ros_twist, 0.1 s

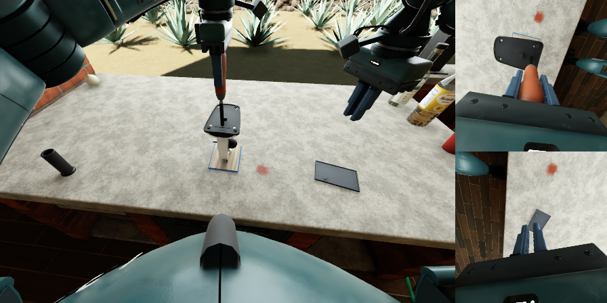R 424 -291 318, 0 0 -100, 96 29 0, 10. L 540 4 348, 0 -2 -100, -98 19 -1, 34. Base. Camera 109 -2 537, 68 -2 -73, -3 -100 0

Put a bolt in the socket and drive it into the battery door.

right_twist: {linear: {x: 0.000, y: 0.000, z: 0.000}, angular: {x: 0.00, y: 0.00, z: 0.00}}
right_gripper: {position: 0.010}
left_twist: {linear: {x: -0.010, y: 0.000, z: -0.010}, angular: {x: 0.00, y: 0.00, z: 0.00}}
left_gripper: {position: 0.000}
cmd_vel: {linear: {x: 0.000, y: 0.000}, angular: {z: 0.00}}
